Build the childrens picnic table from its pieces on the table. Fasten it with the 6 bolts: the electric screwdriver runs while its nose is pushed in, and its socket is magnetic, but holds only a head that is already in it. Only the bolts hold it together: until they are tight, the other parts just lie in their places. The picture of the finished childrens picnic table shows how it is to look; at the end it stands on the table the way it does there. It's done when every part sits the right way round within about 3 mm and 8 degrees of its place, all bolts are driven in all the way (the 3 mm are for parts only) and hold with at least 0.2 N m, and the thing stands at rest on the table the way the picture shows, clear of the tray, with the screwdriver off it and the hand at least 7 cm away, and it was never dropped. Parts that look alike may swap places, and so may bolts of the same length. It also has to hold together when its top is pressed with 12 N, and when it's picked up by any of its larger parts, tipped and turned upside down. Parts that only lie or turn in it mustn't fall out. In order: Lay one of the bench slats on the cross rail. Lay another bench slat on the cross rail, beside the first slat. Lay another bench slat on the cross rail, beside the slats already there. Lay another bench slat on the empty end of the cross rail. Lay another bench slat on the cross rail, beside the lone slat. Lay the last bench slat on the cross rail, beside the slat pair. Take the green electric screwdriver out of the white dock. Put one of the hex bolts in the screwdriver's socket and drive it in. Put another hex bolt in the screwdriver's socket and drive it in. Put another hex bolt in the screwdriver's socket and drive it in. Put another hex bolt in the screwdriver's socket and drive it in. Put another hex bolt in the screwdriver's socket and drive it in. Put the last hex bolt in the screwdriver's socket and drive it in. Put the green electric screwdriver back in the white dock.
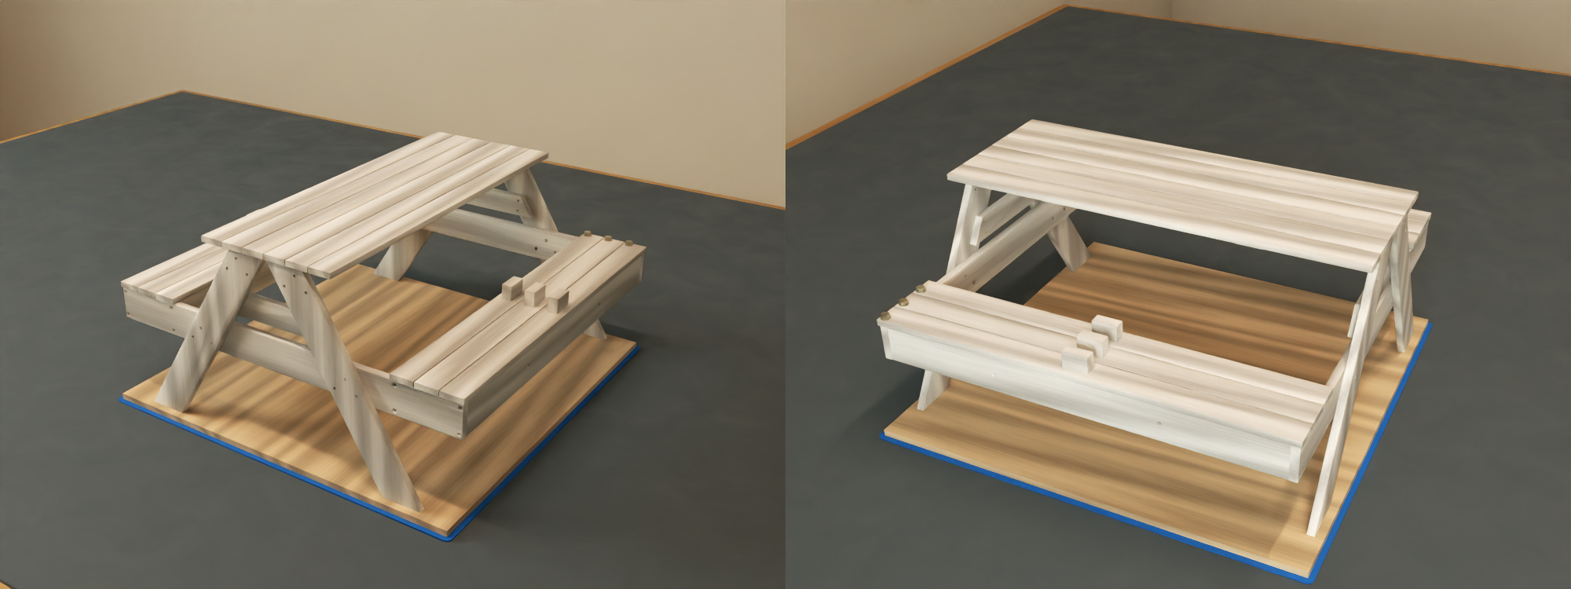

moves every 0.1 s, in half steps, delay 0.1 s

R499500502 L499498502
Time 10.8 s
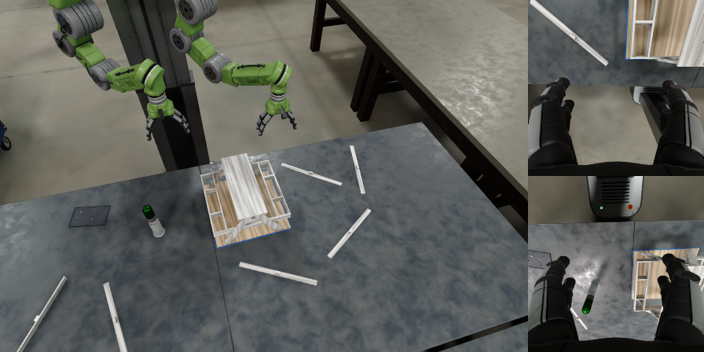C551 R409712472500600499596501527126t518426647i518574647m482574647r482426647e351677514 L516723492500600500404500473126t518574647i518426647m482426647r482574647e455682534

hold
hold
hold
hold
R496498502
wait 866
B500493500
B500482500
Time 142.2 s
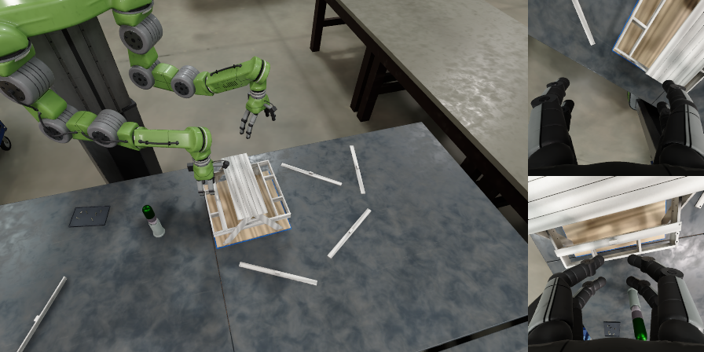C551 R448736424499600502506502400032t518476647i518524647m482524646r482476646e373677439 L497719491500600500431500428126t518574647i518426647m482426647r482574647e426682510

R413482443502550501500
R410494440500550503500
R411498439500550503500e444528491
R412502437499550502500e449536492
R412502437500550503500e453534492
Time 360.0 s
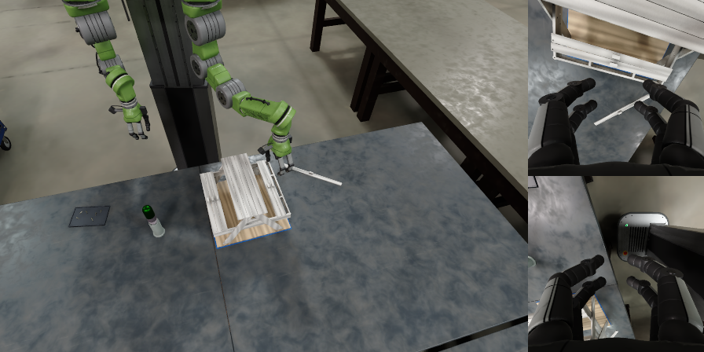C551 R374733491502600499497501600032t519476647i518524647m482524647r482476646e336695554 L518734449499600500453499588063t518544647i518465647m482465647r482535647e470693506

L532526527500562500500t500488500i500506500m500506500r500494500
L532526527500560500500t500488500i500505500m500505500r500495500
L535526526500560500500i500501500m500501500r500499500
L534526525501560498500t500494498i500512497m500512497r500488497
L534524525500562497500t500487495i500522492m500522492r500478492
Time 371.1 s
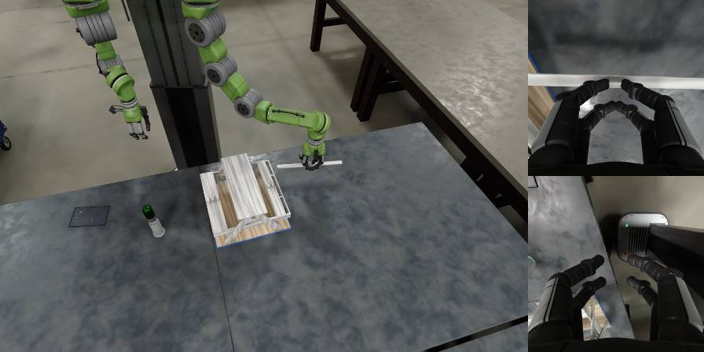C551 R374733491502600499497501600032t519476647i518524647m482524647r482476646e336696554 L554763475501600499599499515012t518513646i518484646m482494645r482506645e486708511

L464462471502438501500
L461468468499438502500
L460472467499438502500
L458478469499438502500
L457482468499438502500
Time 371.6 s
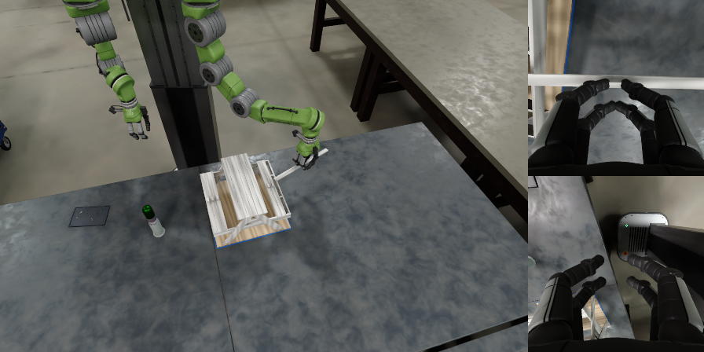C551 R374733491502600499497501600032t519476647i518524647m482524647r482476646e336695554 L546754467501600500577499563012t518513646i518484646m482494645r482506645e482706509

L457484468500438500500e484498491
L457482468502440501500
L458482466499440502500
L458482466499438502500
L457484468499438502500
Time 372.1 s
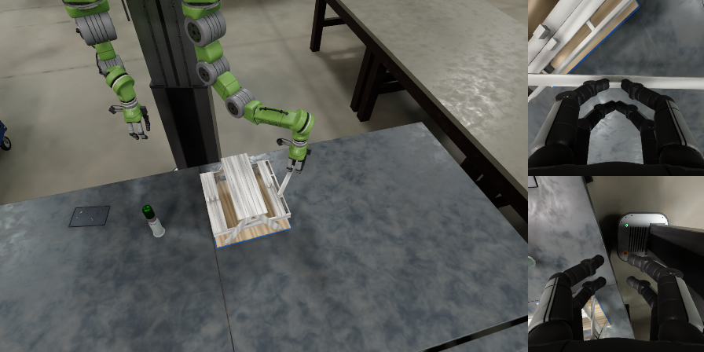C551 R374733491502600499497501600032t519476647i518524647m482524647r482476646e337696554 L536750459501600501534499594012t518513646i518484646m482494645r482506645e478705507

L457486468499440502500
L458488469500442500500
L463494472500448500500
L472502477499460502500
L482518487499476502500
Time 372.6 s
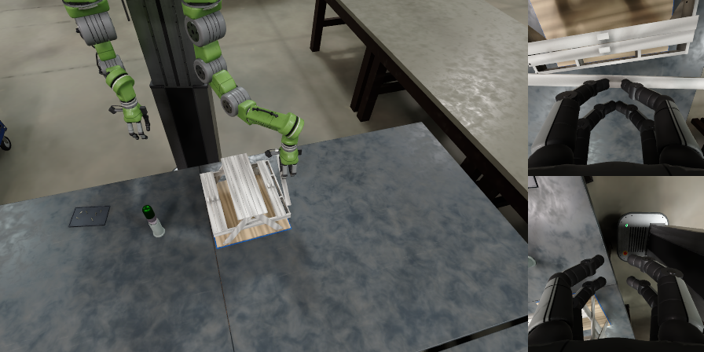C551 R374733491502600499497501600032t519476647i518524647m482524647r482476646e337696554 L525747450501600501482499598012t518513646i518484646m482494645r482506645e474701505

L492526494500488500500
L496518499
hold
hold
hold
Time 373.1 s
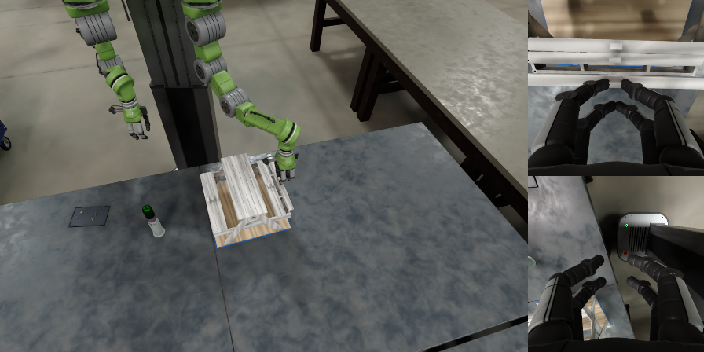C551 R374733491502600499497501600032t519476647i518524647m482524647r482476646e336696554 L523751448500600501471499596012t518513646i518484646m482494645r482506645e473702504

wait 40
L497504500
L493512500
L491518498
L491518498e495516504
L494516501
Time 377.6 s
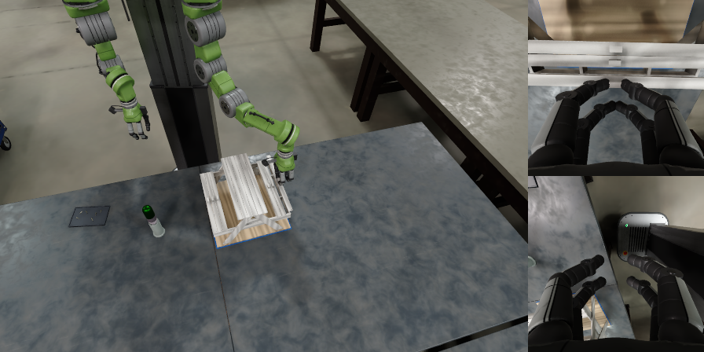C551 R374733491502600499497501600032t519476647i518524647m482524647r482476646e336696554 L522753448500600501471499596012t518513646i518484646m482494645r482506645e472703505

L494518501
L497514500498500499500
L497512500
L497506500
L496504499
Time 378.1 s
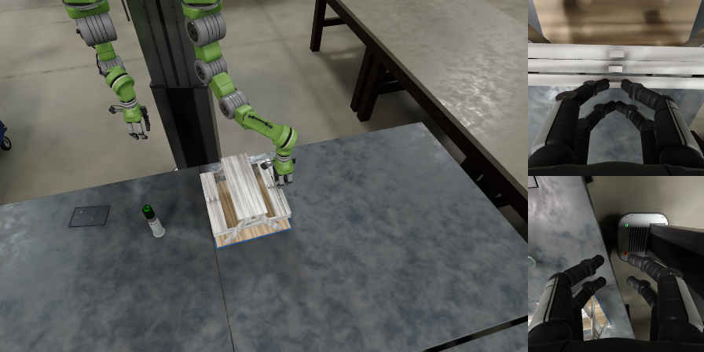C551 R374733491502600499497501600032t519476647i518524647m482524647r482476646e337696554 L521757447500600500471500596012t518513646i518484646m482494645r482506645e471706505

L496502499
L496502502
hold
hold
hold
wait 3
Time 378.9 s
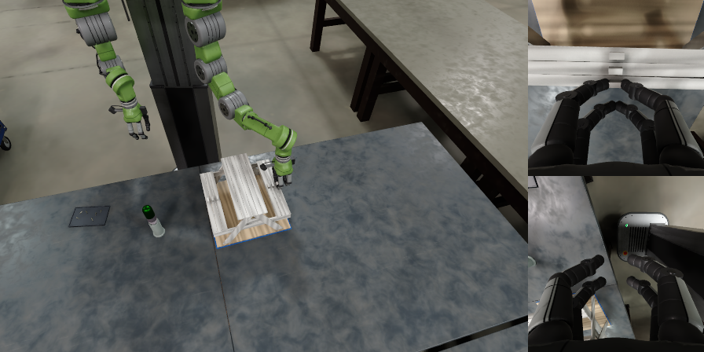C551 R374733491502600499497501600032t519476647i518524647m482524647r482476646e337696554 L521758447500600500471500596012t518513646i518484646m482494645r482506645e471706505

hold
Lt500490496
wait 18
Lt500495498i500508497m500507497r500493497
Lt500499500i500501500m500501500r500499500
Lt500501500i500499500m500499500r500501500
Lt500502500i500498500m500498500r500502500
Lt500502500i500498500
Lt500503500i500497500m500498500r500502500
Lt500504500i500496500m500497500r500503500
Lt500504500
